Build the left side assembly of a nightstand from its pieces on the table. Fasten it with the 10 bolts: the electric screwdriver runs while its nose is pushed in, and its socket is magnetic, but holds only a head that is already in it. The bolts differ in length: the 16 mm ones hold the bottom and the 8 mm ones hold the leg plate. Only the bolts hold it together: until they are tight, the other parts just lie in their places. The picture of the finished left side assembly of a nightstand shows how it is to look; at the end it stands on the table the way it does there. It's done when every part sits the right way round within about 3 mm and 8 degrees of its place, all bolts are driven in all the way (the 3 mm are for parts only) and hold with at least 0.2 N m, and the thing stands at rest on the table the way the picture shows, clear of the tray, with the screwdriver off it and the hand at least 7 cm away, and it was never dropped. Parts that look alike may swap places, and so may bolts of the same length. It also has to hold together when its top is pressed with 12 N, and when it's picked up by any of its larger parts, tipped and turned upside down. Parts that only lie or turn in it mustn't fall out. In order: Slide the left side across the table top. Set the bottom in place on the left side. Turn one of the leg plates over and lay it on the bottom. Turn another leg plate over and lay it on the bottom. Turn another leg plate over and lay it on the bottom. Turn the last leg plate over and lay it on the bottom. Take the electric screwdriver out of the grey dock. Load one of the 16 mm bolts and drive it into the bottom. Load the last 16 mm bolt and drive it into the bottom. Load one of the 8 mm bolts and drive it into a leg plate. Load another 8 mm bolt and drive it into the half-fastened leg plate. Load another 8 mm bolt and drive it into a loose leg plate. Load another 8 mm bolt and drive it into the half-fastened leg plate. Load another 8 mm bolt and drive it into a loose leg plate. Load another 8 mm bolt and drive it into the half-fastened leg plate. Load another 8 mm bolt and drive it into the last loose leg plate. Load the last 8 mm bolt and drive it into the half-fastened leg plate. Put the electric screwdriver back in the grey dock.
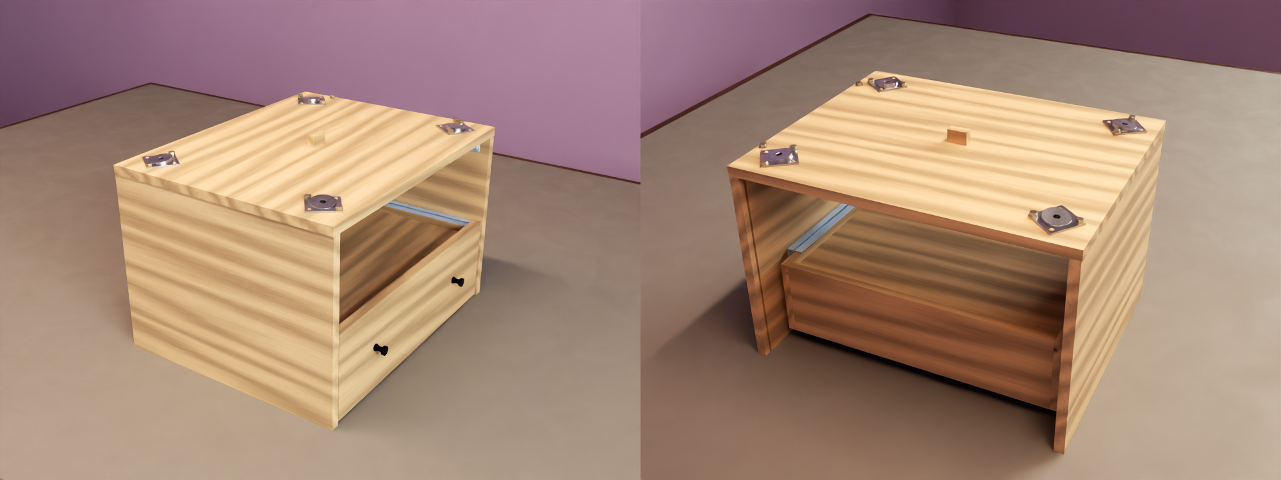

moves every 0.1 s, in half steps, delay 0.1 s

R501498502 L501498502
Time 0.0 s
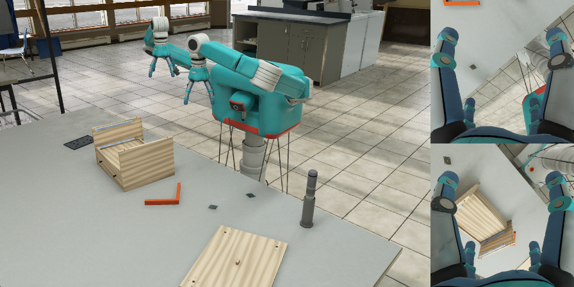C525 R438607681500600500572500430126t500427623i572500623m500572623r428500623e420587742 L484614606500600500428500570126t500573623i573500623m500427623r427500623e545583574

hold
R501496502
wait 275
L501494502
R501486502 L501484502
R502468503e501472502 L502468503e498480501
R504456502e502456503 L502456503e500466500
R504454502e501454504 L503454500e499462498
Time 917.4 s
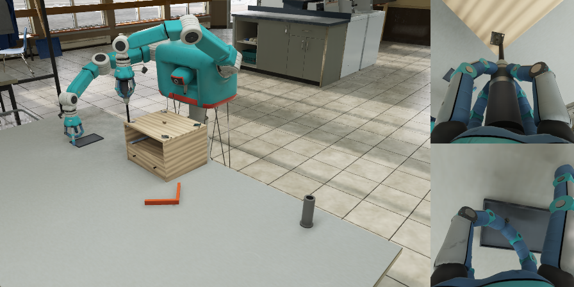C525 R316698695500600500597500525000t500495611i581500619m500506611r416500618e344614754 L402622642499600498576500435022t500515622i517500622m500480622r481500622e473555654

Ri495500502r505500502 Lt499477485m497535475
Ri495500503r505500503 Lt499477485m497535475
Rr505500502 Lt499477485m497535475
Lt499477485m497535475
Lt499477485m497535475
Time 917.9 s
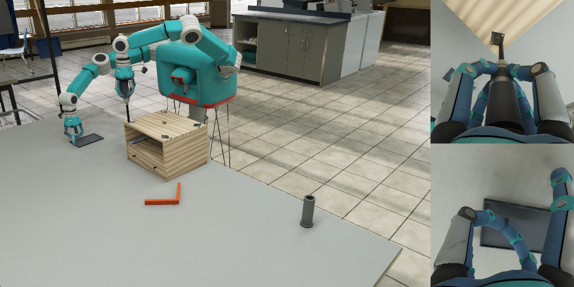C525 R316698695500600500597500525000t500495611i577500621m500506611r422500621e344614754 L402622642499600498576500435022t500515622i517500622m500480622r481500622e473555654

Lt499477485m497535475
Lt499477485m497535475
Lt499477485m497535475
R500496500 Lt499477485m497535475
Lt499477485m497535475
Lt499477485m497535475
Lt499477485m497535475
Lt499477485m497535475
Lt499477485m497535475
Lt499477485m497535475
Lt499477485m497535475
Lt499477485m497535475
Lt499477485m497535475
Lt499477485m497535475
Lt499477485m497535475
Lt499477485m497535475
Lt499477485m497535475
Lt499477485m497535475
Lt499477485m497535475
Lt499477485m497535475
Lt499477485m497535475
Lt499477485m497535475
Lt499477485m497535475
Lt499477485m497535475
Lt499477485m497535475
Lt499477485m497535475
Lt499477485m497535475
Lt499477485m497535475
Lt499477485m497535475
Lt499477485m497535475
Lt499477485m497535475
Lt499477485m497535475
Lt499477485m497535475
Lt499477485m497535475
R502490499500508500500 Lt499477485m497535475
R504482499500520500500 L502508499t499477485m497535475
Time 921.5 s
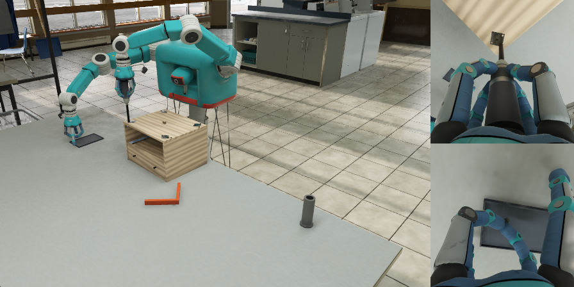C525 R316698695500600500597500524000t500495611i576500622m500506611r425500622e345614754 L402622642499600498576500435022t500515622i517500622m500480622r481500622e473555654

R507470500500540500500 L503502501t499477485m497535475
R510458501500560500500i500500499 L503496501t499477485m497535475
R516452502500578500500 L503488501t499477485m497535475
R523454502500592500500 L503478501500502500500t499477485m497535475
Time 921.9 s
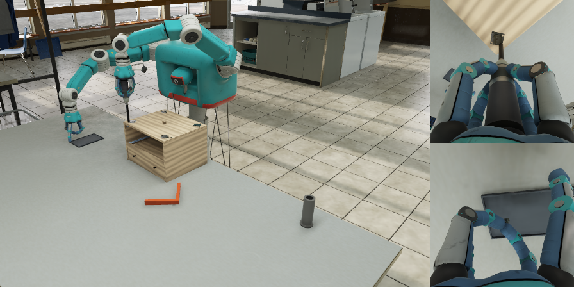C525 R317691694500600500599500488000t500495611i575500622m500506611r425500622e343609755 L402621642499600498576499435022t500515622i517500622m500480622r481500622e473555655

R528456503500598500500 L501464504500510500500t499477485m497535475
R533460503500598500500 L500450512501518502500t499477485m497535475
R538464504502592499500i500500501e499458506 L498450523501530502500t499477485m497535475
R545466504501586497500 L494454530502540503500t499477485m497535475
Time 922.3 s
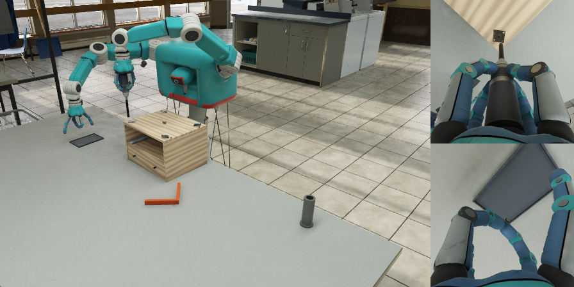C525 R323683695500600500567500426000t500495611i576500621m500506611r425500622e341601758 L401613644499600499569500428022t500516622i517500622m500480622r481500622e473553655

R552466502502572492500 L488466544502548503500t499477485m497535475
R554468503502554484500i499500500 L486474555502552506500t499477485m497535475
R552474502501538476500 L483490561502552506500t499477485m497535475
R547480503499526469500 L483502561502552506500t499477485m497535475
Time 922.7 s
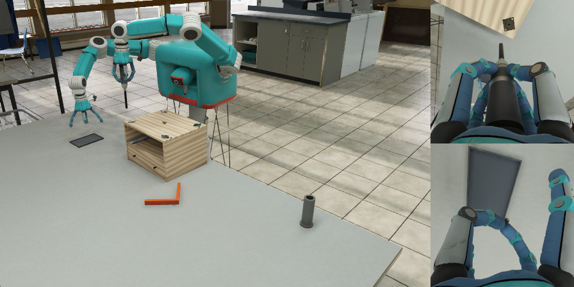C525 R335676695508600500525498403000t500495611i575500622m500506611r425500622e341593760 L398607653495600502538503408022t500516622i517500622m500480622r481500622e473552657

R542486501500520467500 L483514561502552506500t499477485m497535475
R539488501499518465500 L483520561502552506500t499477485m497535475
R536490500496516464500 L483528559502552506500t499477485m497535475
R534492501494516466500 L485534553500552507500t499477485m497535475
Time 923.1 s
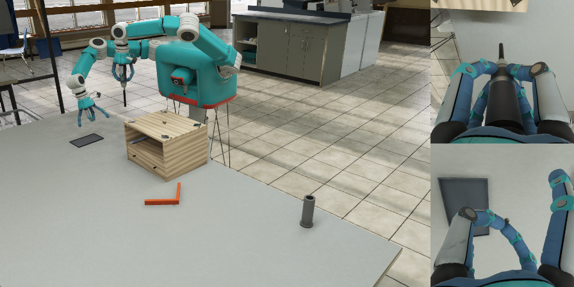C525 R344673695532594496508493401000t500495611i575500622m500506611r425500622e340595763 L394612666493600505499505400022t500516622i517500622m500480622r481500622e471553658

R535492503494516466500 L487540546500550507500t499477485m497535475
R539492501491516465500 L490544543501550509500t499477485m497535475
R538494499491516465500 L491544534500542507500t499477485m497535475
R536494500491518468500 L494540523499532506500t499477485m497534475
